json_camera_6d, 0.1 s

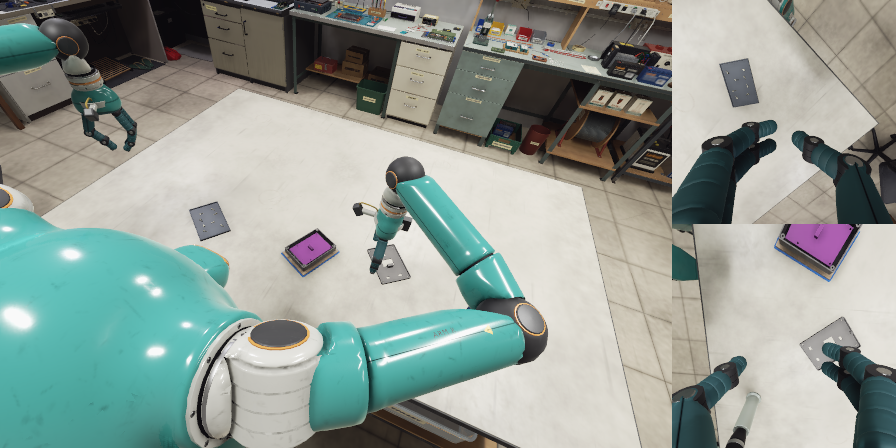R 102 69 736, -12 68 72, 27 -68 68, 82, tips 0 -50 145, 12 49 147, -12 49 146. L -550 -204 764, -8 66 75, -95 17 -26, 16, tips 0 17 145, 12 -16 147, -12 -16 147. Base. Camera 1530, 8 -66 -74
{"right": {"position": [0.102, 0.069, 0.736], "rotation": [-0.954, -0.281, 0.105, 0.274, -0.677, 0.683], "gripper": 0.082, "thumb": [0.000, -0.050, 0.145], "index": [0.012, 0.049, 0.147], "middle": [-0.012, 0.049, 0.146]}, "left": {"position": [-0.550, -0.204, 0.764], "rotation": [0.297, 0.729, -0.616, -0.952, 0.171, -0.255], "gripper": 0.016, "thumb": [0.000, 0.017, 0.145], "index": [0.012, -0.016, 0.147], "middle": [-0.012, -0.016, 0.147]}, "base": [0.000, 0.000, 0.000]}

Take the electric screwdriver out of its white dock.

{"right": {"position": [0.134, 0.080, 0.701], "rotation": [-0.982, -0.188, 0.029, 0.156, -0.707, 0.690], "gripper": 0.084, "thumb": [0.000, -0.051, 0.145], "index": [0.012, 0.050, 0.147], "middle": [-0.012, 0.050, 0.146]}, "left": {"position": [-0.550, -0.204, 0.764], "rotation": [0.297, 0.730, -0.616, -0.951, 0.171, -0.256], "gripper": 0.016, "thumb": [0.000, 0.017, 0.146], "index": [0.012, -0.016, 0.147], "middle": [-0.012, -0.016, 0.147]}, "base": [0.000, 0.000, 0.000]}
